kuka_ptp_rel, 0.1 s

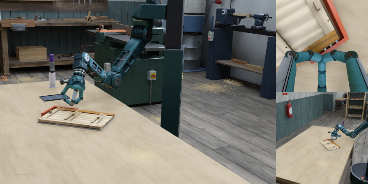R joints -57 39 91 22 -95 127, 368 472 37, 29 7 -96, 39 -92 5, 2, tips 0 -10 135, 7 4 135, -8 5 135. Torso joints 488. Base. Camera -239 2198 593, 14 -96 -26, -99 -16 3

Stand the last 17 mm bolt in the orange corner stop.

PTP_REL {A1 0.06, A2 -0.27, A3 -0.29, A4 0.02, A5 0.50, A6 -0.25}
GRIP(0.0)
